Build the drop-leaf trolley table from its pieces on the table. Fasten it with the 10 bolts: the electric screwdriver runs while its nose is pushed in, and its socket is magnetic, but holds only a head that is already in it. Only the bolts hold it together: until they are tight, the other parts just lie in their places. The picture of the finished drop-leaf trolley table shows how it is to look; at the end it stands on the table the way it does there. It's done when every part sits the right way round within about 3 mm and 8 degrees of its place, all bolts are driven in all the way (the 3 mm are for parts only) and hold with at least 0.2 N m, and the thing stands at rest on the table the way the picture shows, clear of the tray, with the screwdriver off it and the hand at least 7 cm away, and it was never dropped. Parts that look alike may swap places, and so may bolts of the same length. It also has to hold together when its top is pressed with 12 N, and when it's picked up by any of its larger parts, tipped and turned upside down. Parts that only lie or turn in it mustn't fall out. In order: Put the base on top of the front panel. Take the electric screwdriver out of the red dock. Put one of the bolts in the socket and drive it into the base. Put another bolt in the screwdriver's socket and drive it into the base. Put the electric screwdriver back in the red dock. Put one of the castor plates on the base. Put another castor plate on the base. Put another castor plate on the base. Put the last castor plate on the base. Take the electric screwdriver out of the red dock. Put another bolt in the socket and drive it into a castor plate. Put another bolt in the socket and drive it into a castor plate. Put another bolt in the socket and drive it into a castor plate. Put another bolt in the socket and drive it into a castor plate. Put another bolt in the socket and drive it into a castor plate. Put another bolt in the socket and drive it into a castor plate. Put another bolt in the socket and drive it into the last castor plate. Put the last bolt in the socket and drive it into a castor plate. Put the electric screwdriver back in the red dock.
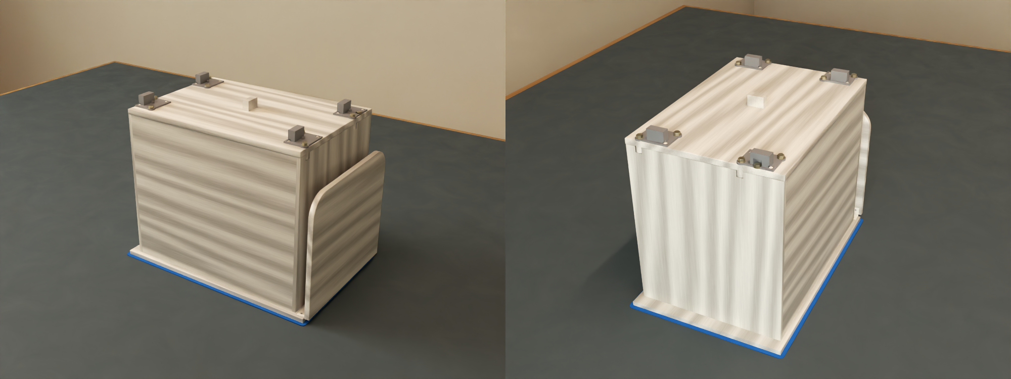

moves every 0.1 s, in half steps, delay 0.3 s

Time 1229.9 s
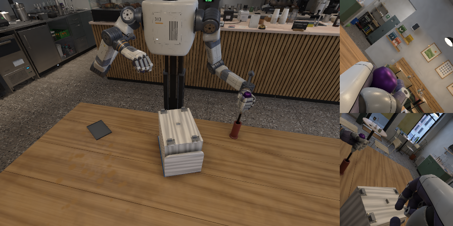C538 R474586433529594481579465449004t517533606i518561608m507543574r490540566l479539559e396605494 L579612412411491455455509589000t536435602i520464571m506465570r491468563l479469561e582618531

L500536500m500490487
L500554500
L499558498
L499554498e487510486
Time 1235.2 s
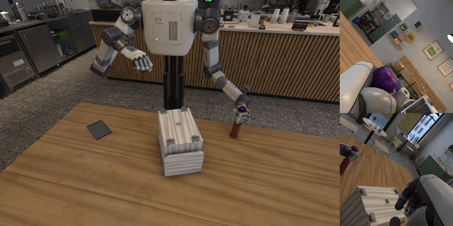C538 R473586433529594481579465449004t517533606i518561608m507543574r490540566l479539559e396605494 L579633412411492456455509589000t536435602i520464571m506465570r491468563l478469560e575622524

L503506503499500503500t498501501i500499499m500495495r500497497l500495495
Lt498509509i500501514m500498501r500498500l500495496
Lt495531522i501487542m500489529r500500516l500499504
Lt485558522i504453553m499464549r498474549l499491529
Lt484556513i504436539m498433548r496444556l495461545
L500506500t490545501i500449513r498434539l494432534
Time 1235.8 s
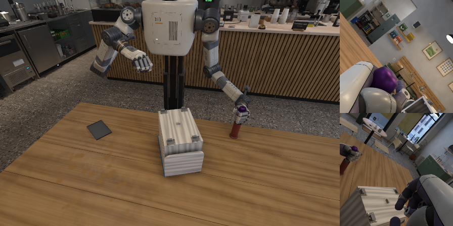C538 R473586433529594481579465449004t517533606i518561608m507543574r490540566l479539559e396605494 L579633412411491456455510589000t536441608i519465579m505465573r491468566l478469563e575623524

L498502501501498502500t491525496i498474498m500470506l495437511
Li498488497m500486499l497467496
Lt495506498r500487498l500488495
L503502501r499491498
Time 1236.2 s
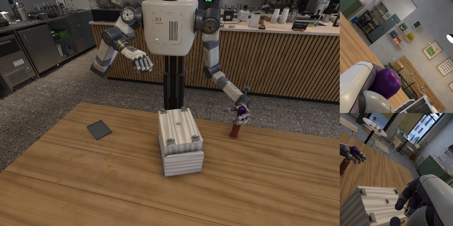C538 R474586433529594481579465449004t517533606i518561608m507543574r490540566l479539559e396605494 L580634412411491456455509589086t521503626i522403627m504402626r488411624l473418609e575623524

L517504508
L530504515l500499499
L542504521
L550502524
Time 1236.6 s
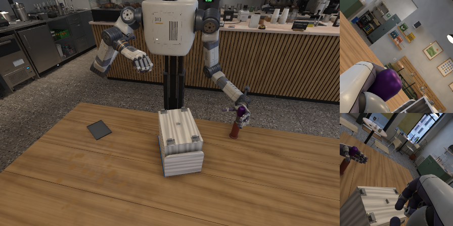C538 R474586433529594481579465449004t517533606i518561608m507543574r490540566l479539559e396605494 L580634412411491456455509589096t516512623i521395625m504394625r488394622l472396603e576622524

L561500531
L569498534
L571498535
L564496532
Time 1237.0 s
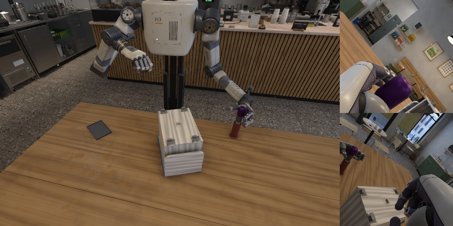C538 R473586433529594481579465449004t517533606i518561608m507543574r490540566l479539559e396605494 L589635416411491455455509589096t515512623i521395625m504393625r487393622l473399604e580621525

L548496525
L533496516
L517498508
hold
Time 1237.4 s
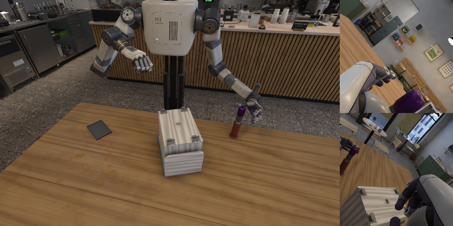C538 R474586433529594481579465449004t517533606i518561608m507543574r490540566l479539559e396605494 L602634423411491455455509589096t515512623i521395625m504393625r487393622l473399604e586619526

hold
hold
hold
hold
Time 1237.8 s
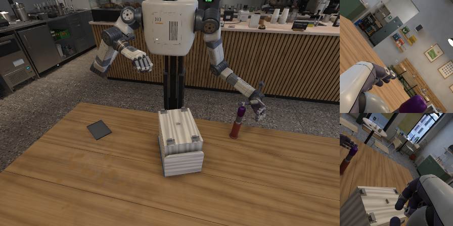C538 R473586433529594481579465449004t517533606i518561608m507543574r490540566l479539559e396605494 L605634425411491455455509589096t515512623i521395625m504393625r487393622l473399604e587618526

hold
hold
hold
hold
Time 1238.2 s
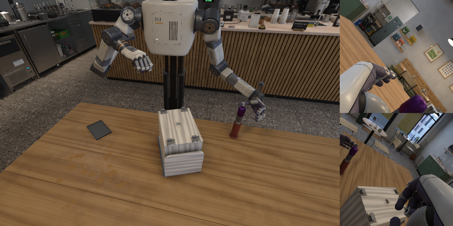C538 R473586433529594481579465449004t517533606i518561608m507543574r490540566l479539559e396605494 L605634425411491455455509589096t515512623i521395625m504393625r487393622l473399604e587618526

hold
hold
hold
hold
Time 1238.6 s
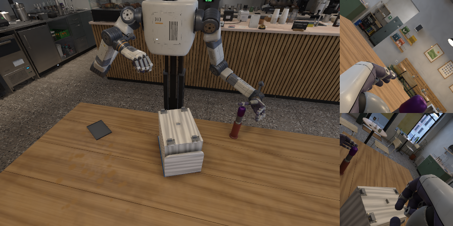C538 R473586433529594481579465449004t517533606i518561608m507543574r490540566l479539559e396605494 L605634425411491455455509589096t515512623i521395625m504393625r487393622l473399604e587618526

done
